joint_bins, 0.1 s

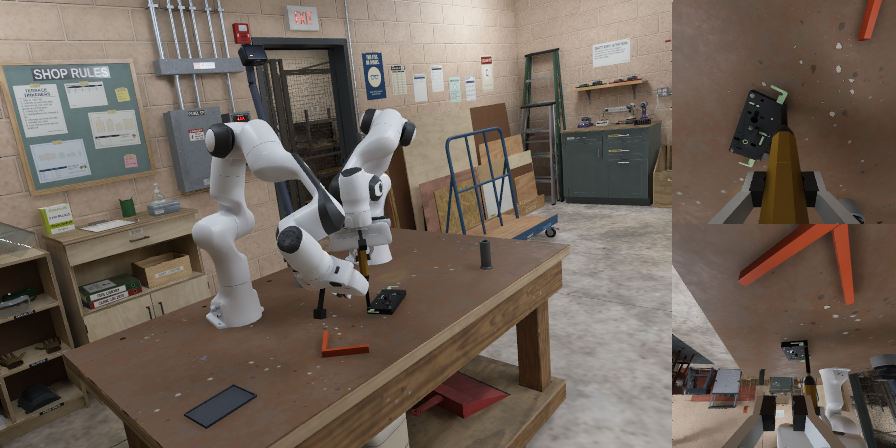R joints 19 17 -27 125 51 68 37, 560 -316 170, -15 64 -75, -98 -22 0, 13. L joints -2 31 57 114 -33 53 30, 438 -101 197, 0 1 -100, -67 -75 0, 28. Camera 1510 -1163 643, -73 66 -21, 69 72 -13

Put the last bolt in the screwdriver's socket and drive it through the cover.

128 128 128 128 128 128 128 43 128 128 128 128 128 128 128 0
